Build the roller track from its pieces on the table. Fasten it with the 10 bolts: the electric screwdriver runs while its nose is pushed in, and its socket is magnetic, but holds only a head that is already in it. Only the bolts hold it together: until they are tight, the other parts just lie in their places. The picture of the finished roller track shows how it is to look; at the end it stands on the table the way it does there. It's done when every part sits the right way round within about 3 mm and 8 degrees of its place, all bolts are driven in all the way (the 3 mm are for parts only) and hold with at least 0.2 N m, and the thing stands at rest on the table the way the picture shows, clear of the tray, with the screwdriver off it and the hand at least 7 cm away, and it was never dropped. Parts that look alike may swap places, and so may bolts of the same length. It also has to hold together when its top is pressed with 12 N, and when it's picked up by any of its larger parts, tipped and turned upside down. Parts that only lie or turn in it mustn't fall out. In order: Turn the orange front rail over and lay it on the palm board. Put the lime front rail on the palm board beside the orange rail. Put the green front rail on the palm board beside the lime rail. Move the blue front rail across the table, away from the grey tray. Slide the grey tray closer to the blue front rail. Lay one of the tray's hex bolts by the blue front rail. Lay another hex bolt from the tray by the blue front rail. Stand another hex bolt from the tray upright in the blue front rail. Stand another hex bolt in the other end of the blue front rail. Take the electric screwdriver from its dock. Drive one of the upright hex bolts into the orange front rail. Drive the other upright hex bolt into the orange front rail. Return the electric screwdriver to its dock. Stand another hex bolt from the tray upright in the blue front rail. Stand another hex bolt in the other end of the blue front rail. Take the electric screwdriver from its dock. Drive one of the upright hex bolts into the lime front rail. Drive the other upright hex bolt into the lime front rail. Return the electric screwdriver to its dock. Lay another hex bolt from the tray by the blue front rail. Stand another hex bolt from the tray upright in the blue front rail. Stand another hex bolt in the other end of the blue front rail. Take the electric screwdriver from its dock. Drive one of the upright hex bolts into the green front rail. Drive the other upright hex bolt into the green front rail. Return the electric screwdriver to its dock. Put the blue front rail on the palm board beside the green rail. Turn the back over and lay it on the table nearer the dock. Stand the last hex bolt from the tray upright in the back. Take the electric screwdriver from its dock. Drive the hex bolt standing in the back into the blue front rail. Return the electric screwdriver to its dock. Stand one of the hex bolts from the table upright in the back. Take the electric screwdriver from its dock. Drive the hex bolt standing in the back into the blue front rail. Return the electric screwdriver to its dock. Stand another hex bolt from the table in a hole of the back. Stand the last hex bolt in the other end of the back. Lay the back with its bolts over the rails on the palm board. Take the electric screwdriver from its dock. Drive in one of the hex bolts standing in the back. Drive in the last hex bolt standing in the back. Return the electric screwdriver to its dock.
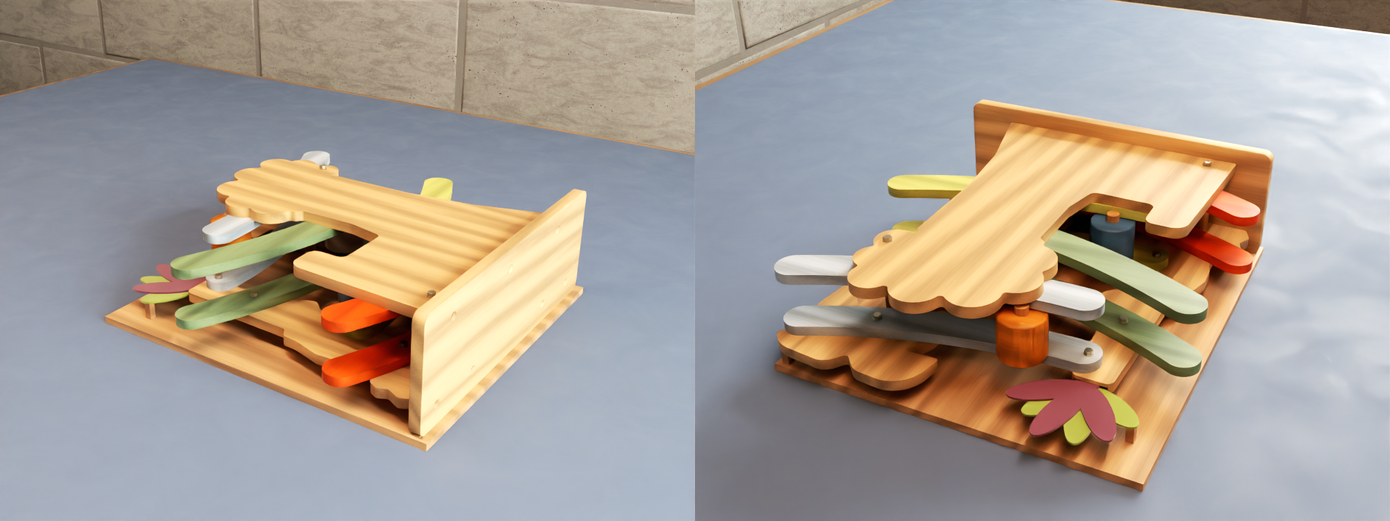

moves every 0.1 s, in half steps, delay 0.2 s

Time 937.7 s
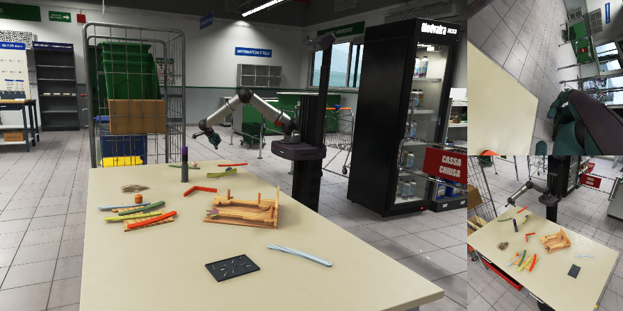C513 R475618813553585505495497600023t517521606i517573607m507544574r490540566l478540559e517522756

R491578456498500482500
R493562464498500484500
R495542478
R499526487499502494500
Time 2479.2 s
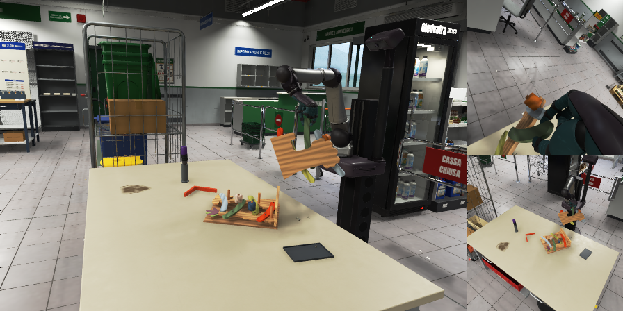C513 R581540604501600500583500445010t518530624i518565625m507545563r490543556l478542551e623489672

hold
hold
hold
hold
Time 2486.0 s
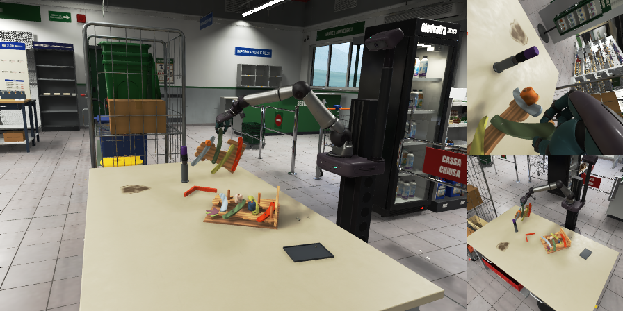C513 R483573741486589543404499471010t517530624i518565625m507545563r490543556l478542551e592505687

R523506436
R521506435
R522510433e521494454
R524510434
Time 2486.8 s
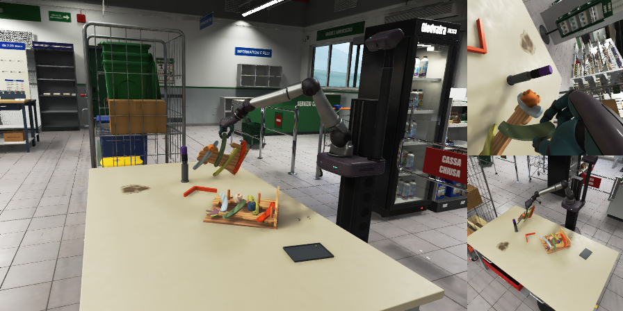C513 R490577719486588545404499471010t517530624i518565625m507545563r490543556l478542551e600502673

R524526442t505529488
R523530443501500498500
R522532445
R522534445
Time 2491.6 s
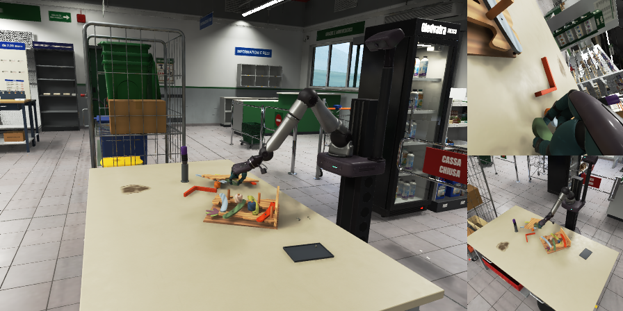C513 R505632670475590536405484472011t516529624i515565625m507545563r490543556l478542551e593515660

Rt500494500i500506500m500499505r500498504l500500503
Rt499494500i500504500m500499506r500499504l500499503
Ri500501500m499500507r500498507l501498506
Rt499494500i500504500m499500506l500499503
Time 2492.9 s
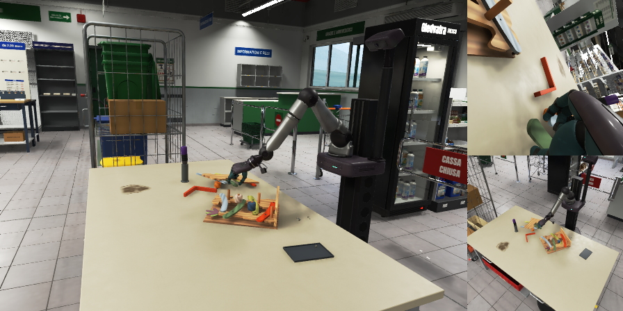C513 R505630670474590536405484472028t515517624i515576625m506544574r490541566l478540559e594513660

R503466502
R502480501
hold
hold
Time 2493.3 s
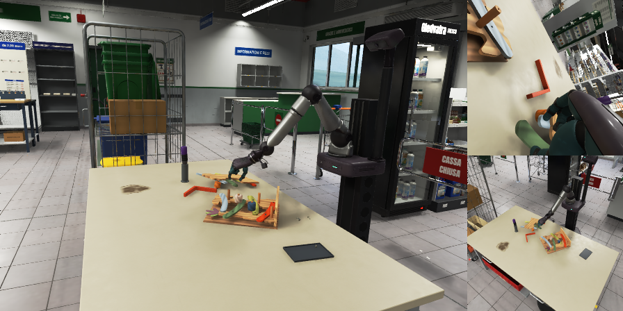C513 R506624670475590536405484472028t515517624i515576625m506544574r490541566l478539559e598510659

hold
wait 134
R501494503
R501486503
R500476500
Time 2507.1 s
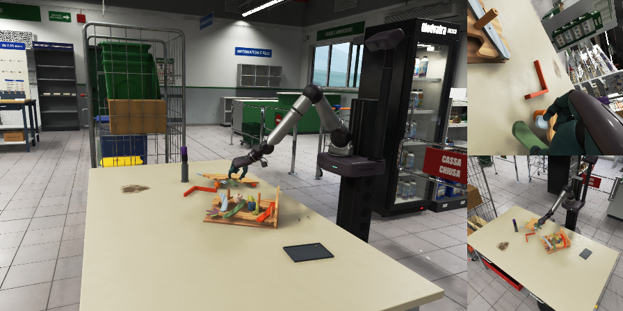C513 R506623670475590536405484472028t515517624i515576625m506544574r490541566l478539559e598510659

R500470500
R499472502
R501482503
hold
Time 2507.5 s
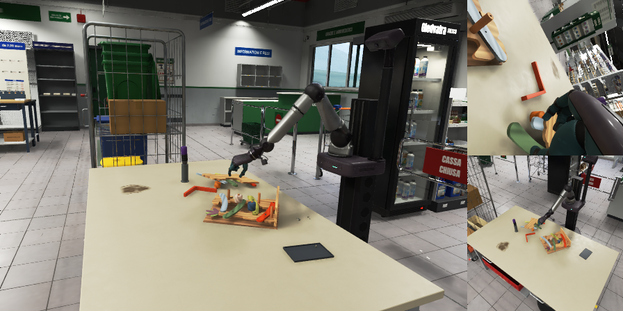C513 R506619670475590536405484472028t515517624i515576625m506544574r490541566l478539559e601508658

hold
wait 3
B503505500
B511515500
B520527499
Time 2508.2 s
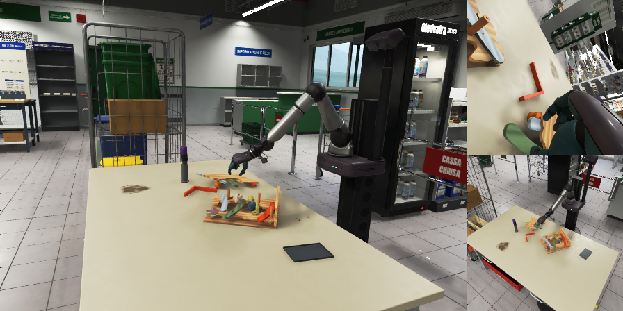C513 R506618670475590536405484472028t515517624i515576625m506544574r490541566l478539559e602508658

B527538499
B532545499
B535549499
B535549499
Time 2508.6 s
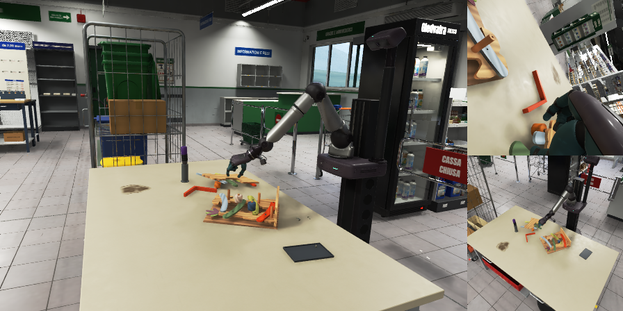C513 R502618656475590536405484472028t515517624i515576625m506544574r490541566l478539559e597508641

B532545499
B527538500
B520528500
B512516500
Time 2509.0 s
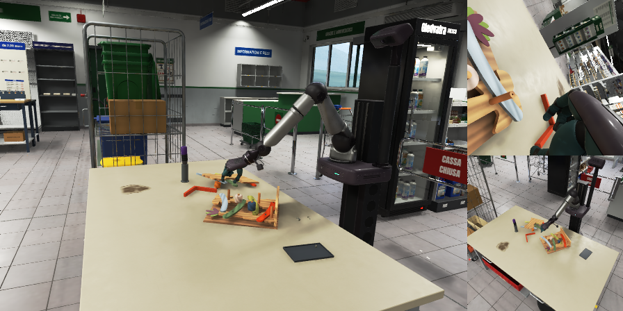C513 R496618631475590536405484473028t515517624i515576625m506544574r490541566l478539559e592508618

hold
hold
hold
hold
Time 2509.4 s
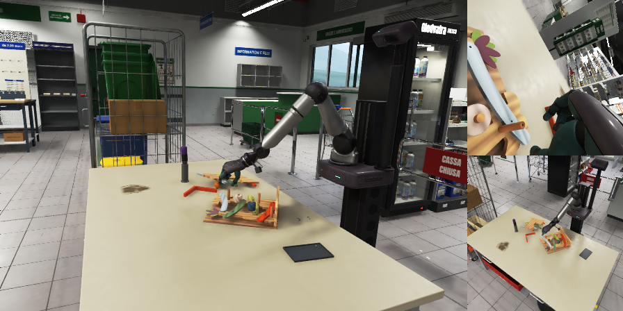C513 R495618624475590536405484473028t515517624i515576625m506544574r490541566l478539559e591507613

hold
hold
hold
hold
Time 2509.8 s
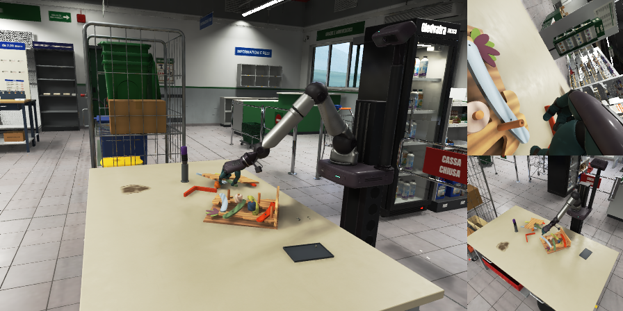C513 R495618625475590536405484473028t515517624i515576625m506544574r490541566l478539559e591508613

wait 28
Ri500501501
Rt500495501i500507501
Rt500485502i500515502
Rt500476500i500524499
Rt500477498i500520498
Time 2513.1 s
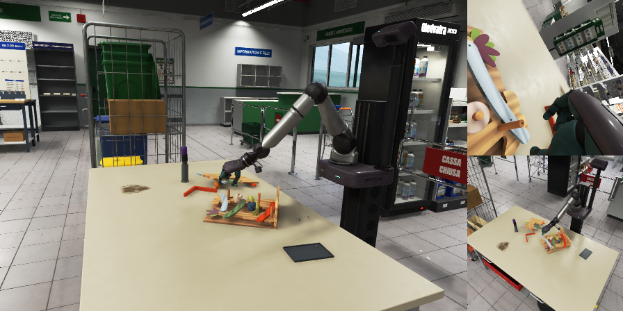C513 R495618625475590536405484473038t515511625i515584627m506544574r490541566l478539559e591508613

Rt500485497i500513497
hold
hold
hold
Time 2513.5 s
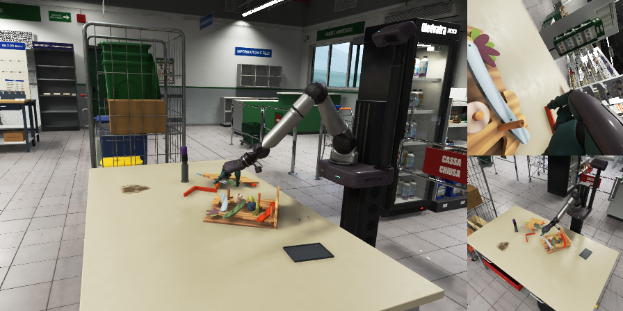C513 R495618625475590536405484473071t515488623i515604624m506544574r490541566l478539559e591508613

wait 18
R502498501t500513501i500492501
R502494497499496497500t500516501i500488502
R504488491502492494500t500514499i500487500
R507476476503484488500t500510493i500488492
R510470459505478482500t500512486i500489488
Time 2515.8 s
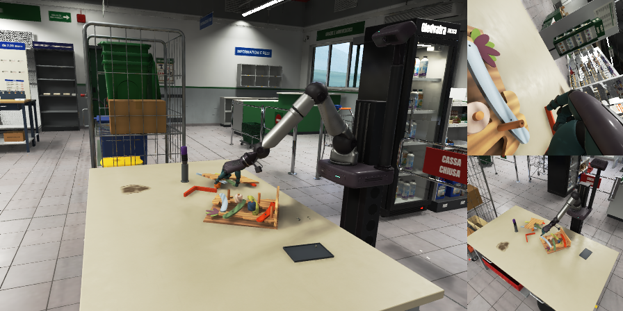C513 R495618625475590536405485472057t515498624i515597625m506544574r490541566l478539559e591507613

R515466441505472477500t501510485i501489484
R517468427507468476500t501510489i501491489
R520472415508464474500t499502498i500498499r500500499
R522476409506464473500t500504499i500498500m500500497r500500497l501501498
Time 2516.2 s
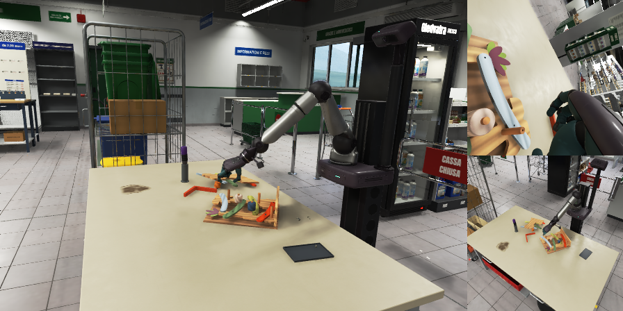C513 R497613617480591535409496459032t516515610i515579611m506544574r490541566l478539559e596506609

R525482404505462474500t501508497i502493497l501501497
R526484402504462476500i502491495m500500497r500500497
R530486400504460476500t500499499i500500499m500499500r500499500l501500500e502508489
R533484399504460476500m500500503r500500502l500499502
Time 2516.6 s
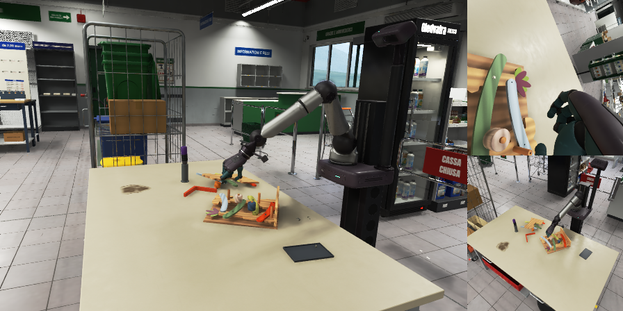C513 R500609600487593535421511440021t516522607i517572608m506544572r490541564l479540557e599506606

R537486397503458478500
R541488398502460479500r500500502l500500502
R543494399500458481500l500500501
R546498401500458481500e488518485
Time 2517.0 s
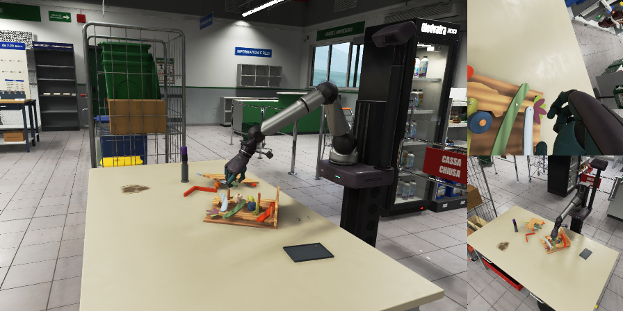C513 R506607582491593534440522423025t516519607i516574608m506544574r490540565l479539559e599507604

R547502404499458480500
R549504408498458482500
R552506414498458482500
R556508419497458483500
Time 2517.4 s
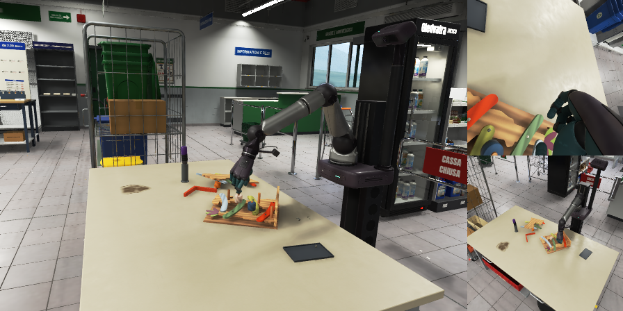C513 R514607565493594533464528411025t516519607i516574608m506544574r490540566l479539559e597511602

R557508420495456485500
R559508421495456485500t500501500i500499500e489528481
R561508425495456485500t501503499i501496499m500500499r500500499l500500499
R567512431495456485500t501505499i501495498m500500497r500500497l500500497
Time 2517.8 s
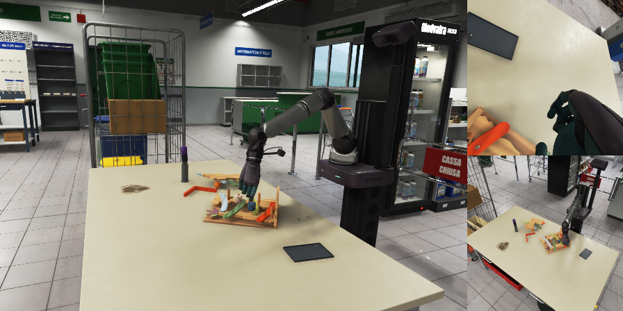C513 R523609550494595530491529405025t516519607i516574608m506544574r490540566l479539559e594514600

R568516437494456487500t501506499i501494498l501500497
R567518441493456488500t500503499i500497499m500500497r500500497
R567520446493456488500t500504499i500496499m500500497r500500497l501501498
R567522449493456488500t500502500i500498500m500500497l500500498
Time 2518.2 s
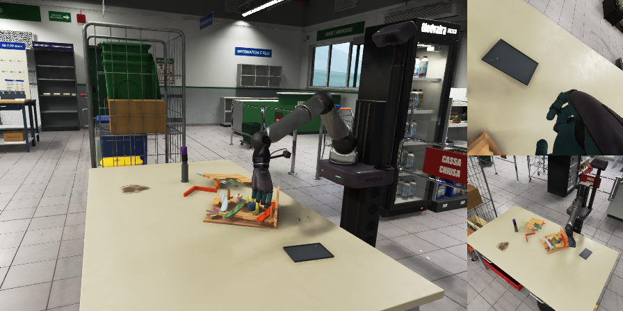C513 R534611537494596526519526405017t517524606i517568606m506544571r490540563l479539557e593519597

R568524451493458488500t500504500i500496500m500500497r500500497l500500498
R568526454492458490500m500500497r500500497l500500498
R568526459490456489500t501504500i501496500m500500497l500501498
R567526463490456489500t501504499i501496499m500500497r500501498l500501498
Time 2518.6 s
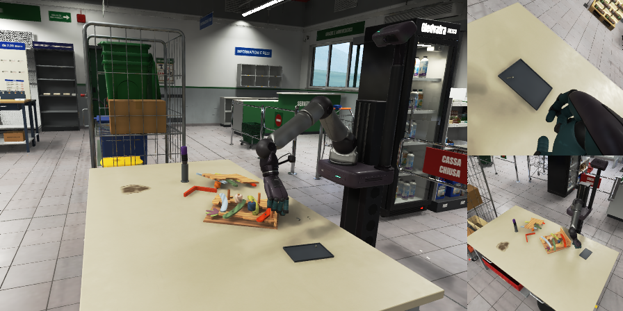C513 R545615527495598521544521413011t517528605i518565606m506544568r491540560l479539554e591524594

R567530467490456489500t501504499i501496500m500500497
R566532472489456491500t500504499i500497500m500501498r499501498l500501499
R563536477489456491500t500503500i500497500m500501498r499501499l500501499
R559538484489456491500t500503500i500497500r499501499e501542477
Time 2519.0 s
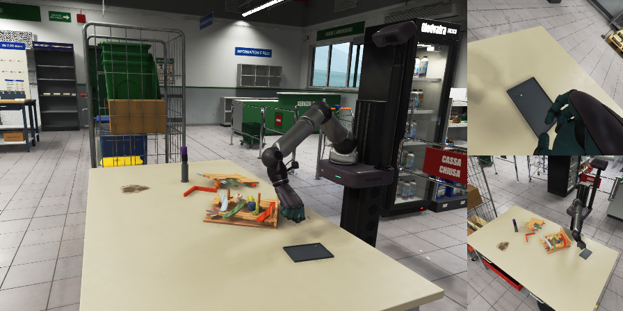C513 R557621520496599514567513427004t518533604i519560606m506544564r491541558l479540552e590530591

R558542488489456491500t500498502i499502502m500500502r500501501l500500501
R556544491489456491500m500499508r500499507l501498506
R555546493489458491500m500499508
R549546499491460492500m500500506l500499504
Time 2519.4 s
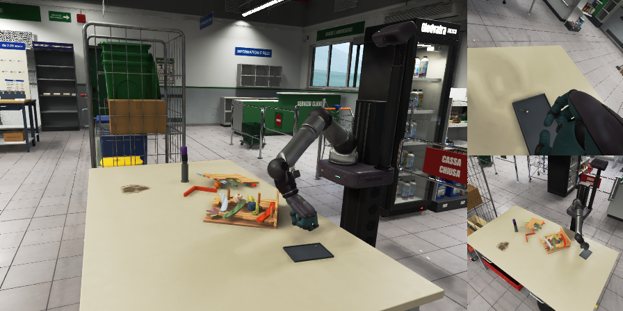C513 R567628517498600507584505446002t518535605i518559607m506545564r490542557l478541552e590537587

R541542503492464495500m500501503r500500502l500500502
R530534505492470495500m500500502r500500502l500500502
R519524503493480496500m500500502r500500502
R509516504498488496500m500500502r500500502
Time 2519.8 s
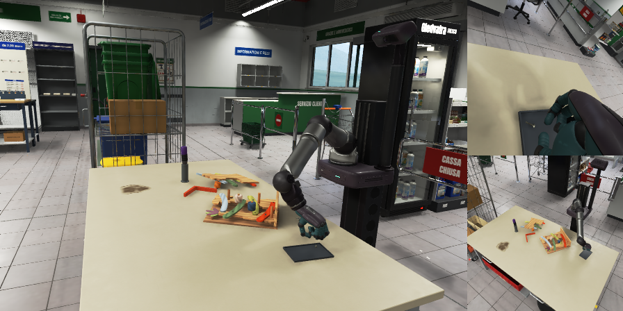C513 R575636516502600502595499467005t518533606i518561608m506544571r490540564l479539558e590543585

Rm500500502l500500501
R502502501500498500500
hold
hold
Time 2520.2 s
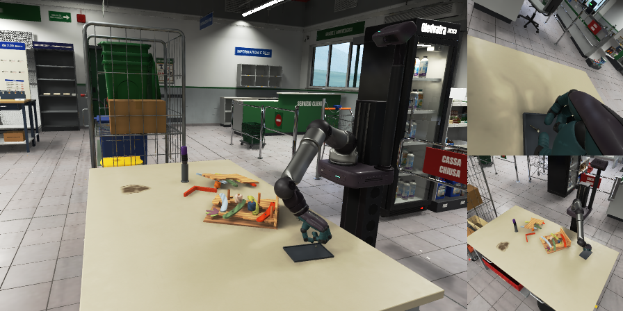C513 R577638516504600500597497474005t518533606i518561608m506544574r490540566l479539559e589546584

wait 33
R501500506
R503504507500502500500
R503508509
R502514511500504500500
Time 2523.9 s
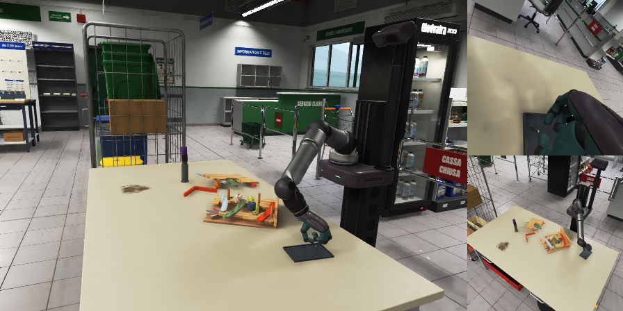C513 R577639516503600500597497475005t518533606i518561608m506544574r490540566l479539560e589546584

R503518509
R503520507
R504516505500502500500
R502510504
